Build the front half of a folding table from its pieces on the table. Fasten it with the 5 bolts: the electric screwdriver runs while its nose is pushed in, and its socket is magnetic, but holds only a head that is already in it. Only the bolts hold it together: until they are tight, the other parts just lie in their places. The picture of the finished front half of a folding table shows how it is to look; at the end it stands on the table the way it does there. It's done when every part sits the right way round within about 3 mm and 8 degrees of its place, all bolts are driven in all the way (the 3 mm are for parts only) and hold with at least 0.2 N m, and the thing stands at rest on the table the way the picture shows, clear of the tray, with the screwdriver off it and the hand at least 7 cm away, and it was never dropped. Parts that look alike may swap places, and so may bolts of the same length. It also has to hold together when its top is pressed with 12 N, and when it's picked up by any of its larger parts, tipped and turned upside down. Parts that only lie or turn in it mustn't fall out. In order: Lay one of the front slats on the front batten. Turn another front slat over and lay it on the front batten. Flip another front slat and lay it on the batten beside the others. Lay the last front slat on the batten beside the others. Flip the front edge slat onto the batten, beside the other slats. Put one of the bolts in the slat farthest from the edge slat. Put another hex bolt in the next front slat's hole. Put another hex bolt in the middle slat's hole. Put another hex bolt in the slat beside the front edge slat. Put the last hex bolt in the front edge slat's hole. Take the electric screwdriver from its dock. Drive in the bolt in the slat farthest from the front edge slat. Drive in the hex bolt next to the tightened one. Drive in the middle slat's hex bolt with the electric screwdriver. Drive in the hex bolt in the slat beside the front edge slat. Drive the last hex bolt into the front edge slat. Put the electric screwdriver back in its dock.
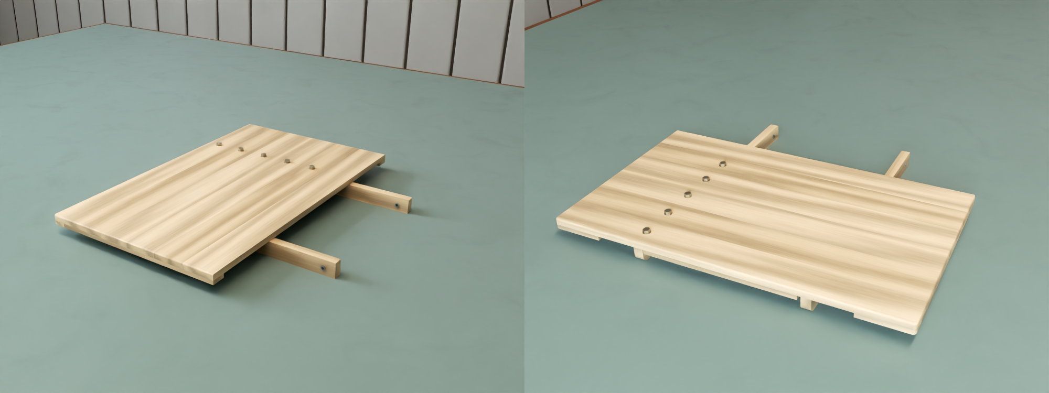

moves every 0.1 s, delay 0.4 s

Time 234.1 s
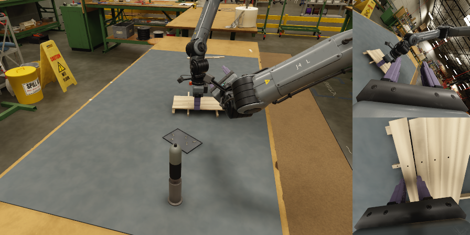C532 R526649506501600503504497600030e546519546 L537581444486501599569428510053e595519358

hold
hold
hold
hold
hold
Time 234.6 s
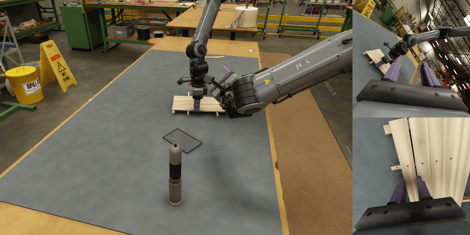C532 R526650506501600503504497600030e546519544 L537581444486501599569428510053e595519358

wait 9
R500501501
R500500501
R500499501
R500499502
R500499503
R501500503
hold
R500500501500500500508
hold
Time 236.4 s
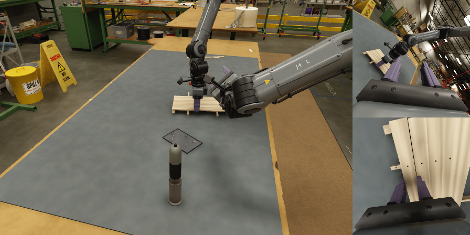C532 R526650507501600503504497600030e546519545 L537581444486501599569428510053e595519358

R500500500
hold
hold
R500498500
R500495500
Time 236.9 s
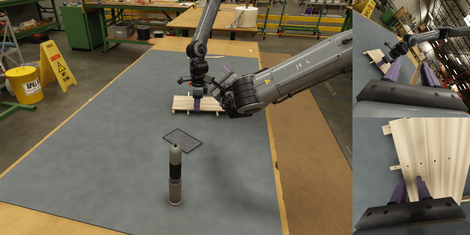C532 R526650507500600503504497600038e546519546 L537581444486501599569428510053e595519358

R500496508
R500498518
R501501517
R500504508
R500505500
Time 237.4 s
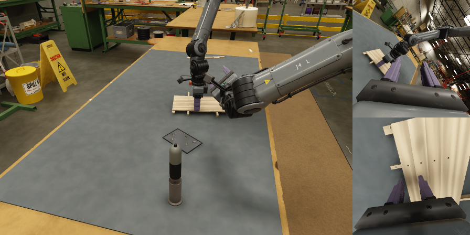C532 R526649508500600503504497600038e546518548 L537581444486501599569428510053e595519358

R500504499
R500503500
hold
R500501501
hold
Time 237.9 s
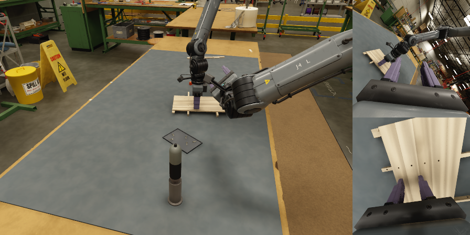C532 R526650513500600503504497600038e547518549 L537581444486501599569428510053e595519358

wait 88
R500499501
R499493501
R496484502500502500500
R490475504500505500500
R483469507500511500514
R475468511500518500500
